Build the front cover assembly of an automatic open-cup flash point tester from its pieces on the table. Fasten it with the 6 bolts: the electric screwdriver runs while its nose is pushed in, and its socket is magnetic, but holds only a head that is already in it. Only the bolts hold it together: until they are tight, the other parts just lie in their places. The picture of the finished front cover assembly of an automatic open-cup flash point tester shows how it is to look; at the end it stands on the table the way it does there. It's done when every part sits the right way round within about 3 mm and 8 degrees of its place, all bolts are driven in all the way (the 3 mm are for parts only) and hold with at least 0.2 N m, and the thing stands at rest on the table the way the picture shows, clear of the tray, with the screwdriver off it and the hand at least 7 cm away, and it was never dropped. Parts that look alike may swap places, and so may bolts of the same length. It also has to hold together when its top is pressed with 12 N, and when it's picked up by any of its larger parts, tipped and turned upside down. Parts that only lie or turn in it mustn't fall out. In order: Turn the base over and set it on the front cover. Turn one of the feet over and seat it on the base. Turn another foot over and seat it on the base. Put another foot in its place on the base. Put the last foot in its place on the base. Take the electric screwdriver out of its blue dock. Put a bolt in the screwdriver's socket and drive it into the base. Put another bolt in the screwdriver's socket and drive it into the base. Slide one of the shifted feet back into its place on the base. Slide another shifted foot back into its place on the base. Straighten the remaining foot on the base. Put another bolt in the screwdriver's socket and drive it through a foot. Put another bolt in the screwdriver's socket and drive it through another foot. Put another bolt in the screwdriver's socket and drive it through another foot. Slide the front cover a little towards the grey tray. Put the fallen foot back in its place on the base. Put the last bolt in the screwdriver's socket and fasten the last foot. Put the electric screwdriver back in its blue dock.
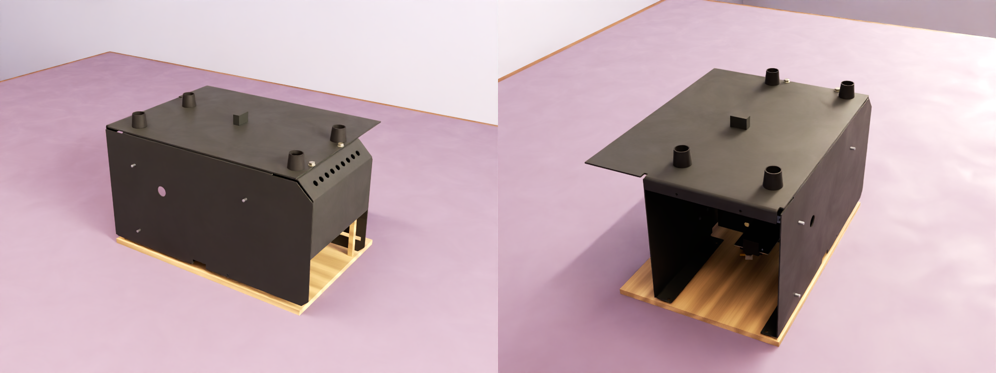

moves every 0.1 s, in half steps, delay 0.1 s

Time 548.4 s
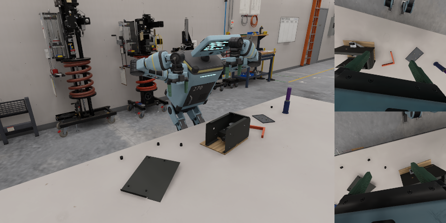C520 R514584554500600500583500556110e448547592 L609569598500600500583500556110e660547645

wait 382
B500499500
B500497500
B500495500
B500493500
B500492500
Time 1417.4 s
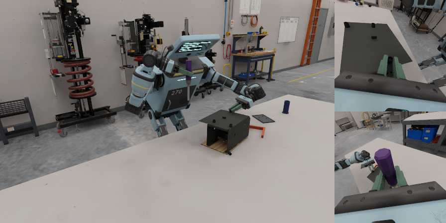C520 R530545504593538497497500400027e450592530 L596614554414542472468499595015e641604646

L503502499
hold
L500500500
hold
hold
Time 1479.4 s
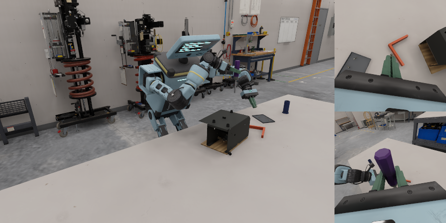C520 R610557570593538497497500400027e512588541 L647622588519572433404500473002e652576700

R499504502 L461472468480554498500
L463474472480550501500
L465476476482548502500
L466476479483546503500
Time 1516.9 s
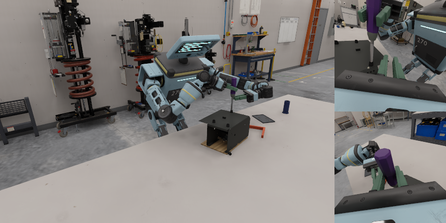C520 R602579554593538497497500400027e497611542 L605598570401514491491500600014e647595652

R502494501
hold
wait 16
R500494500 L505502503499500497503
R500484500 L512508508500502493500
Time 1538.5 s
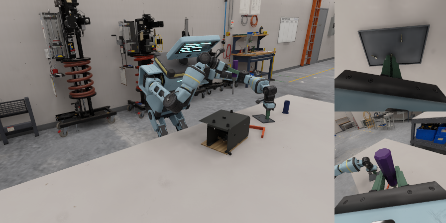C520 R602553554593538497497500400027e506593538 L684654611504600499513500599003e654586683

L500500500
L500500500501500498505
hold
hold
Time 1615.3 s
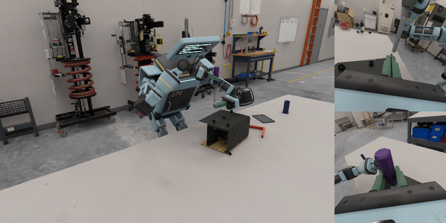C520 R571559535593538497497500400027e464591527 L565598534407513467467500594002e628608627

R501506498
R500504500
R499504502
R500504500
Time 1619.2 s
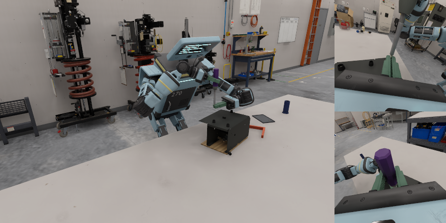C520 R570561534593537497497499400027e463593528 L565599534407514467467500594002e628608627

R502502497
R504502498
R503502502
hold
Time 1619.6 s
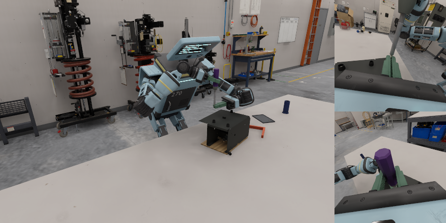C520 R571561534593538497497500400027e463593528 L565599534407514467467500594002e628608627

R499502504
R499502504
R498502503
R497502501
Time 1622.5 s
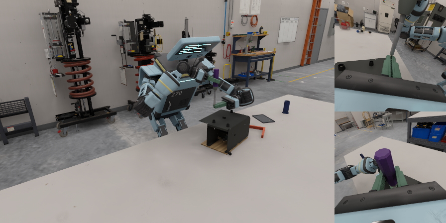C520 R571562534593537497497500400027e463593528 L565599534407514467467500594002e628608627

R503510499 L500496500499500502505
R503510499
R502510501
R500510500
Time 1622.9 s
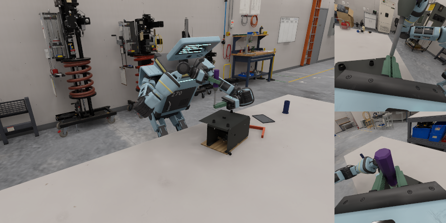C520 R571563534593537497497500400027e463594528 L565599534407514467467500594002e628608627

hold
hold
hold
R503504499
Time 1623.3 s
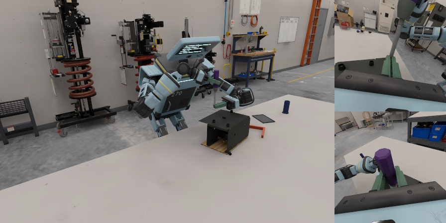C520 R571563534593537497497500400027e463594528 L565599534407514467467500594002e628608627

R502498501
R502494501
R500496500
hold
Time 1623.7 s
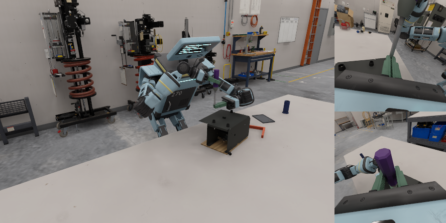C520 R571562534593538497497500400027e463593528 L565599534407514467467500594002e628608627

hold
hold
hold
hold
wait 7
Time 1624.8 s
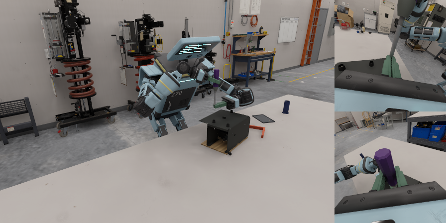C520 R571562534593538497497500400027e463593528 L565598534407513467467500594001e628608627

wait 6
L500500500500500500515
L500500500500500500513
hold
hold
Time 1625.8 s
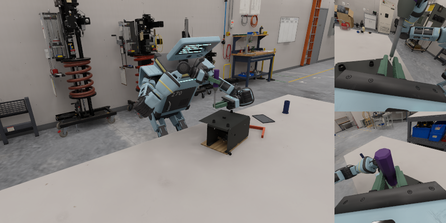C520 R571563534593538497497500400027e463594528 L565598534407513467467500594014e628608627

hold
hold
hold
hold
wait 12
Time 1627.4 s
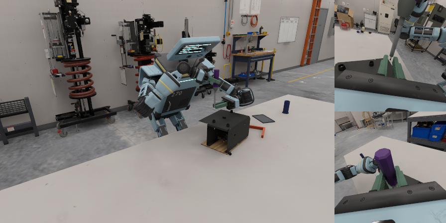C520 R571562534593538497497500400027e463594528 L565598534407513467467500594014e628608627

hold
hold
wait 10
R497498501
R493498495
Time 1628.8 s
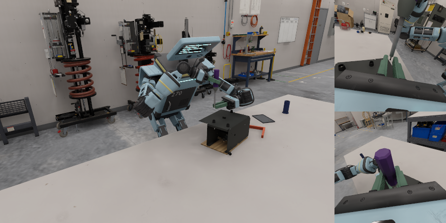C520 R571562534593538497497500400027e463594528 L565598534407513467467500594014e628608627

R488498489
R484504477
R483510464
R489520453
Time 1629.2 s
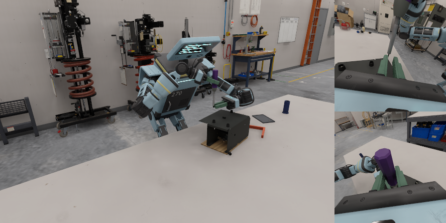C520 R568563531593538497497500400027e461594528 L565598534407513467467500594014e628608627

R494526449
R499532453
R501532460
R501532474
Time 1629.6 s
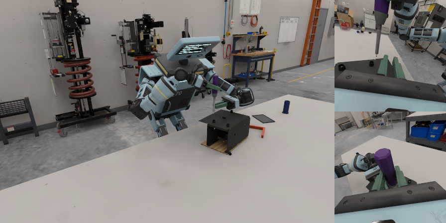C520 R567569520593538497497500400027e457597529 L565599534407513467467500594014e628608627

R500528486
R502520494
R501512498
R500506500
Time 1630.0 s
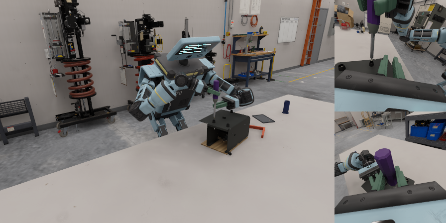C520 R567574517593538497497500400027e456600530 L565598534407513467467500594014e628608627

hold
hold
hold
hold
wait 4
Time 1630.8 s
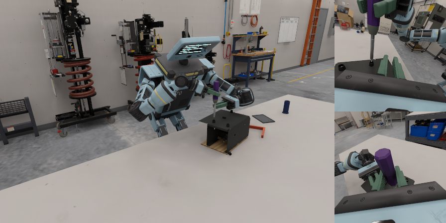C520 R567575517593538497497500400027e456601530 L565598534407513467467500594014e628608627

hold
hold
hold
hold
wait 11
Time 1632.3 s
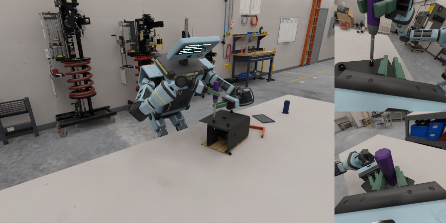C520 R567575517593538497497500400027e456601530 L565598534407513467467500594014e628608627

hold
hold
hold
hold
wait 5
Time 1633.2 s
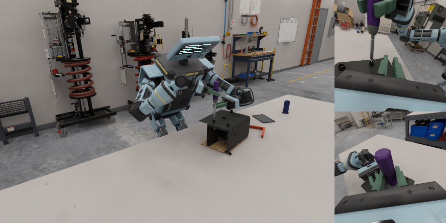C520 R567575517593538497497500400027e456601530 L565598534407513467467500594014e628608627

hold
hold
hold
hold
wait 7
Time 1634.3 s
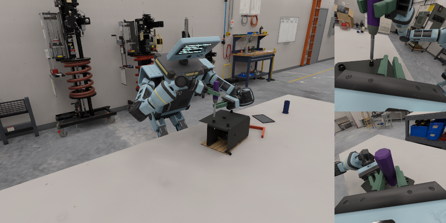C520 R567575517593538497497500400027e456601530 L565598534407513467467500594014e628608627

hold
hold
hold
hold
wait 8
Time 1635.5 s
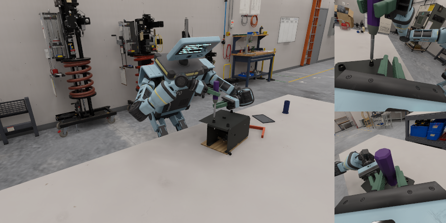C520 R567575517593538497497500400027e456601530 L565598534407513467467500594014e628608627

hold
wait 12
R499502502
R499506502
R497508501
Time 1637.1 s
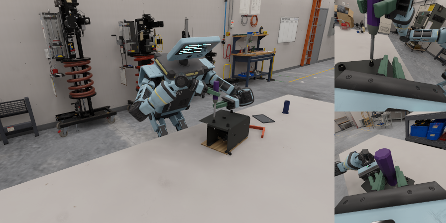C520 R567575517593538497497500400027e456601531 L565598534407513467467500594014e628608627

R498506499
R500506500
R500508500
R499506502
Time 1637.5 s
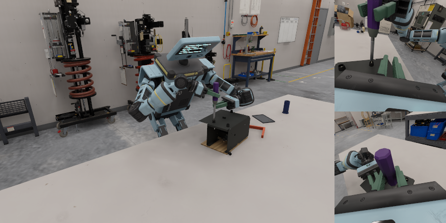C520 R567577517593538497497500400027e455602531 L565598534407513467467500594014e628608627

R500504500
R500504500
hold
R500502500
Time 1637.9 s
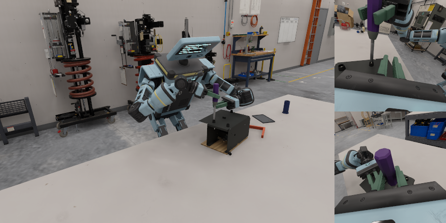C520 R567578517593538497497500400027e455603531 L565598534407513467467500594014e628608627

R500504500
R500504500
R500502500
R500502500
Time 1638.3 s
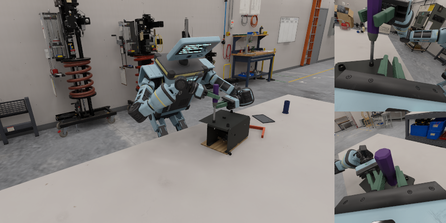C520 R567579517593538497497500400027e454603531 L565599534407513467467500594014e628608627

R499504502
R499504502
R500502500
R500504500
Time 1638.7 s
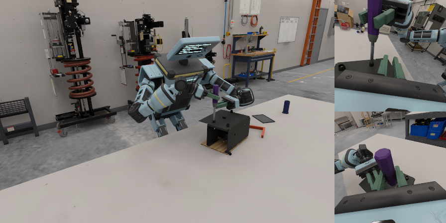C520 R567580517593538497497500400027e454603532 L565598534407513467467500594014e628608627

R500500500
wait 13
R499500502
R497500501
R497500498
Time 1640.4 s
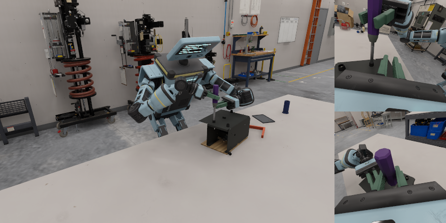C520 R567580518593538497497500400027e454604532 L565598534407513467467500594014e628608627

R499500497
R503500499
R503500502
R501500503
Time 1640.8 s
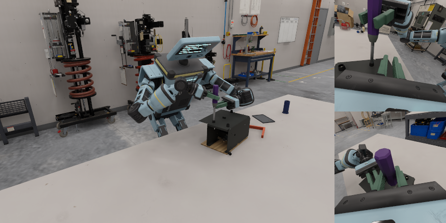C520 R567580517593538497497500400027e454604532 L565598534407513467467500594014e628608627

R498500503
R496500499
R499502497
R502502497
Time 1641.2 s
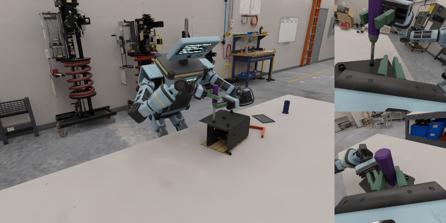C520 R567580518593537497497500400027e453604532 L565598534407513467467500594014e628608627

hold
R502500501
hold
hold
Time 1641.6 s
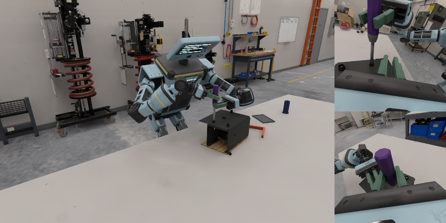C520 R567580517593538497497500400027e454604532 L565598534407513467467500594014e628608627

R500500500
hold
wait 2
Re508512503
hold
